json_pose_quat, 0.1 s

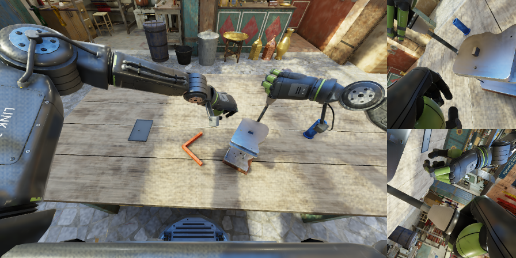R 533 -264 306, 95 11 -30, -11 99 1, 0, tips 16 42 123, 21 49 125, 4 45 122, -12 47 122, -28 50 109. L 492 -122 181, 25 -6 -97, -28 95 -13, 5, tips 18 -33 107, 18 -61 108, 7 -44 74, -10 -40 66, -21 -39 59. Base. Head 0 50. Camera 100 -3 578, 64 0 -77, 0 -100 0
{"right": {"position": [0.533, -0.264, 0.306], "rotation": [0.588, -0.041, 0.807, 0.038], "gripper": 0.000, "thumb": [0.016, 0.042, 0.123], "index": [0.021, 0.049, 0.125], "middle": [0.004, 0.045, 0.122], "ring": [-0.012, 0.047, 0.122], "little": [-0.028, 0.050, 0.109]}, "left": {"position": [0.492, -0.122, 0.181], "rotation": [0.119, -0.148, 0.981, -0.047], "gripper": 0.005, "thumb": [0.018, -0.033, 0.107], "index": [0.018, -0.061, 0.108], "middle": [0.007, -0.044, 0.074], "ring": [-0.010, -0.040, 0.066], "little": [-0.021, -0.039, 0.059]}, "base": [0.000, 0.000, 0.000], "head": [0.001, 0.872]}

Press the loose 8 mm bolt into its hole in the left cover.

{"right": {"position": [0.533, -0.264, 0.307], "rotation": [0.587, -0.041, 0.808, 0.038], "thumb": [0.023, 0.065, 0.112], "index": [0.018, 0.023, 0.110], "middle": [0.005, 0.044, 0.121], "little": [-0.027, 0.050, 0.109]}, "left": {"position": [0.492, -0.121, 0.181], "middle": [0.007, -0.044, 0.075], "ring": [-0.010, -0.040, 0.065]}}
